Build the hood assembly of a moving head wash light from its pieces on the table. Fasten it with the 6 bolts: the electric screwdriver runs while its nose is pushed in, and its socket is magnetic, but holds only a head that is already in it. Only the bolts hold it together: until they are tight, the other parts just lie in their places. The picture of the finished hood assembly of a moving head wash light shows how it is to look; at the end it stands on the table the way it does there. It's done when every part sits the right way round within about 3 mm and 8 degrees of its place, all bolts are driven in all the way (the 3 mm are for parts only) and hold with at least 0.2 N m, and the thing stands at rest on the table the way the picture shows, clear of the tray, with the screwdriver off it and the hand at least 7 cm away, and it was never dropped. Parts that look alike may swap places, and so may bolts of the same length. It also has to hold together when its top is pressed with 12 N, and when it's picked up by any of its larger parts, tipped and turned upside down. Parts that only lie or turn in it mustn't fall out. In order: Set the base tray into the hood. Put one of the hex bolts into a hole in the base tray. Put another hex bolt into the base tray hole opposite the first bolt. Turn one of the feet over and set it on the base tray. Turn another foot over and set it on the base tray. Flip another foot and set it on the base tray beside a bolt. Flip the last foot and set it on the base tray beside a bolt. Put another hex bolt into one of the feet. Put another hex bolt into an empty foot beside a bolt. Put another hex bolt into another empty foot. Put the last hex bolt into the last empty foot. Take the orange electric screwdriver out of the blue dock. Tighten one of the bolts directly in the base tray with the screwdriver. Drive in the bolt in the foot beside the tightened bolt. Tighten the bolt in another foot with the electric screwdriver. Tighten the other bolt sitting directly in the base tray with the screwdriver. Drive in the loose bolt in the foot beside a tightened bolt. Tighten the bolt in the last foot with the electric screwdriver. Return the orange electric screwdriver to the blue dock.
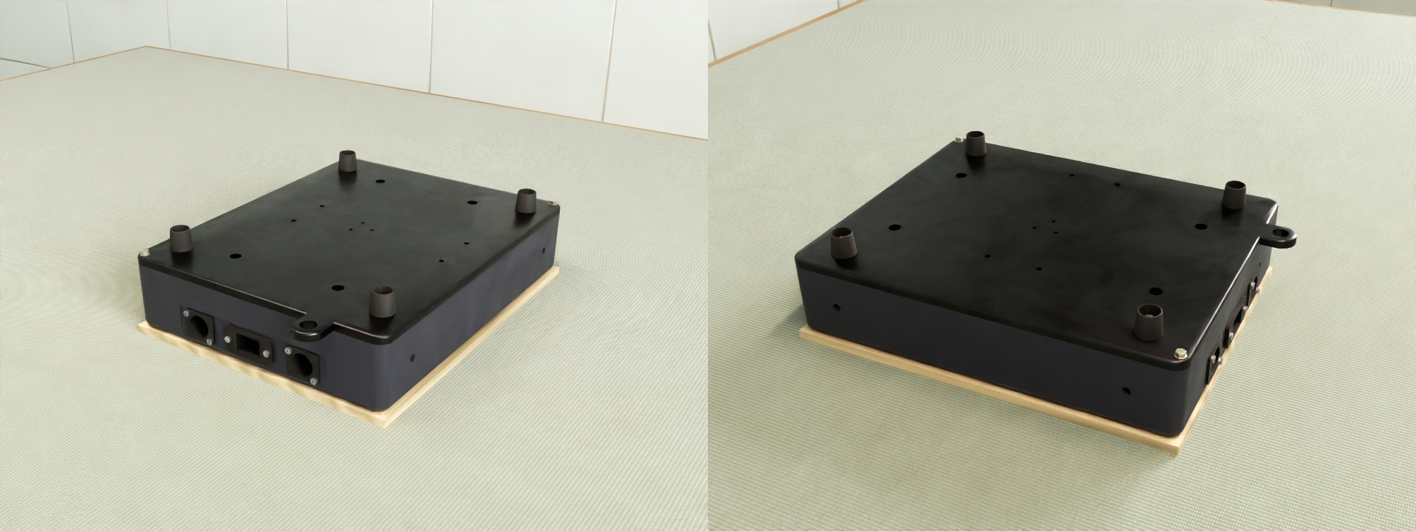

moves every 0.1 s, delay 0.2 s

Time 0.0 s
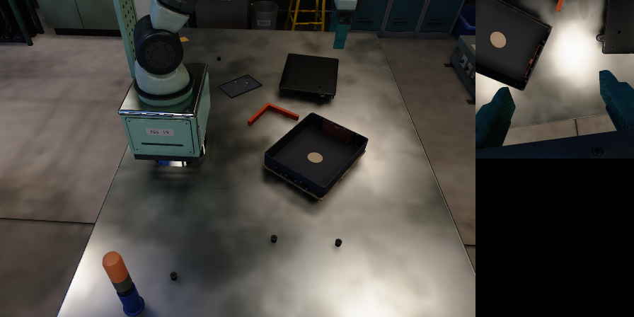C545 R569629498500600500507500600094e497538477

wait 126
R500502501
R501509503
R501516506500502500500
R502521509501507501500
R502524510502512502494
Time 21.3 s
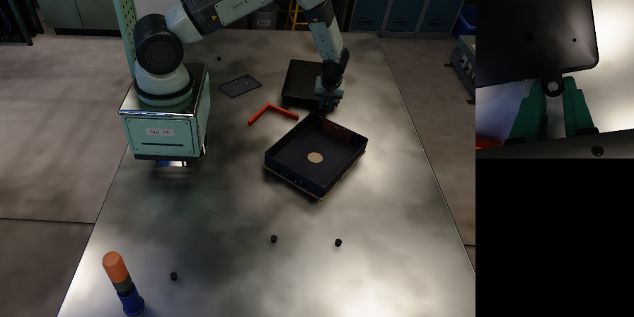C545 R576703515508595530597500477022e529579486

hold
hold
hold
hold
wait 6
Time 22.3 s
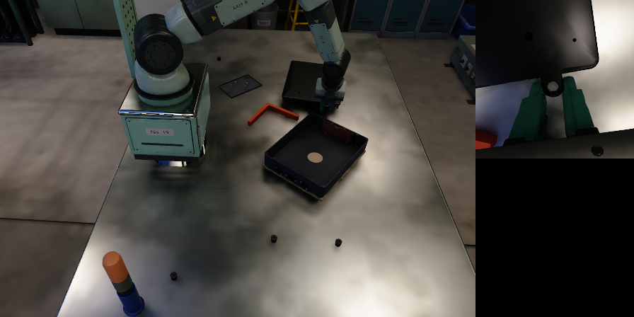C545 R576703514508595530597500476021e529578484

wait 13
R500498500
R501495501
R501491502501500499500
R501484503502501499500
R501476504503501499500
R502469507503500499500
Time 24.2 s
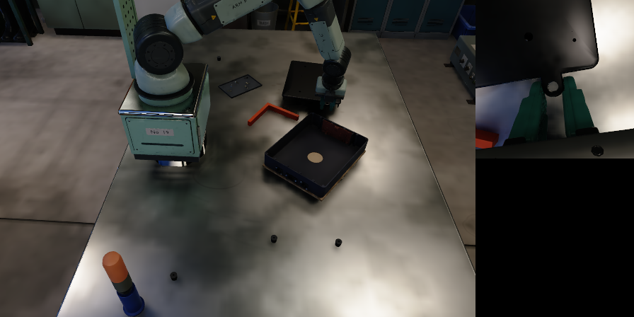C545 R577700514508595530597499476022e528576485

R503466510503500500500
R504465513503501499500
R505464515503501499500
R505465518504500499500
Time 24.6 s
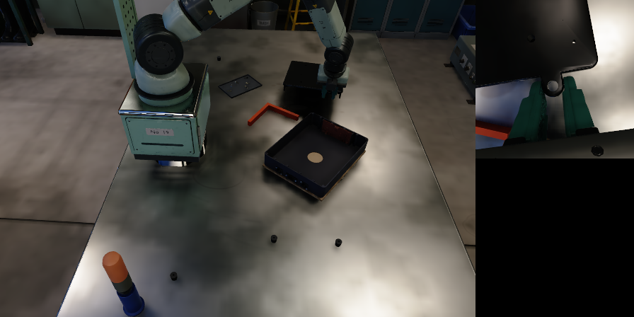C545 R577689517508594533597500476022e524569485

R506467520504500499500
R506468522504501499500
R506469524504501499500
R507471526503500498500
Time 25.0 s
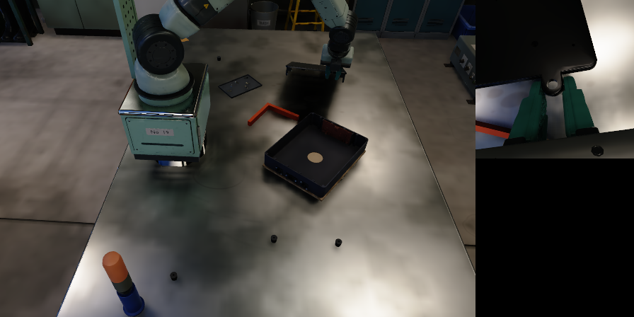C545 R579674525509592537597500476022e519562487

R507474526503500498500
R508475529504500499500
R508477530504500499500
R508477533504501498500
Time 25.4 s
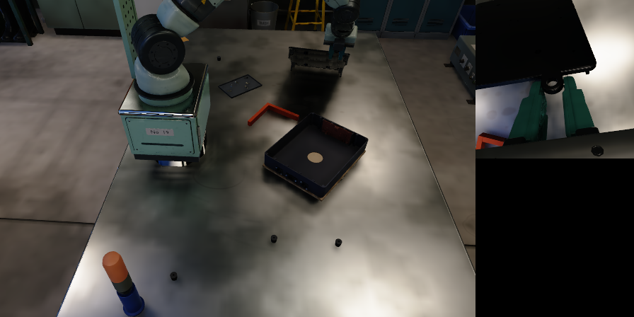C545 R582660538510590542597500476022e514558493

R508477533504501498500
R509478535504500499500
R510480537504500499500
R509483538504500499500
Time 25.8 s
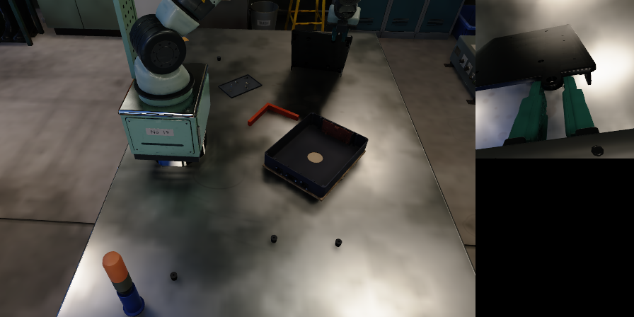C545 R586651552512588546597500476022e513560498

R509485539504500498500
R509489539504500499500
R510491539504501499500
R509494535504501499500
